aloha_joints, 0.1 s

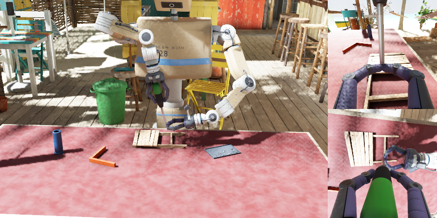R joints 112 11 -109 107 -58 14 98, 348 -55 235, 0 20 -98, 0 98 20, 28, tips 0 -23 146, 0 22 146. L joints 34 23 -60 73 -41 24 109, 351 -24 97, 1 -97 -25, -100 0 0, 0, tips 0 7 130, 0 -7 131. Torso joints 541. Base. Camera 1936 49 828, -93 -5 -37, -5 100 0
[0.586, 0.398, -1.056, 1.267, -0.707, 0.423, 1.902, 0.00, 0.000, 0.007, 0.130, 0.000, -0.007, 0.131, 1.955, 0.186, -1.905, 1.860, -1.008, 0.253, 1.714, 0.22, 0.000, -0.023, 0.146, 0.000, 0.022, 0.146, 0.541, 0.000, 0.000, 0.000]

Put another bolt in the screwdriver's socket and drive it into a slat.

[0.585, 0.400, -1.055, 1.273, -0.707, 0.418, 1.905, 0.00, 0.000, 0.005, 0.129, 0.000, 0.000, 0.126, 1.955, 0.187, -1.904, 1.861, -1.008, 0.254, 1.715, 0.10, 0.000, 0.004, 0.134, 0.000, -0.019, 0.122, 0.541, 0.000, 0.000, 0.000]
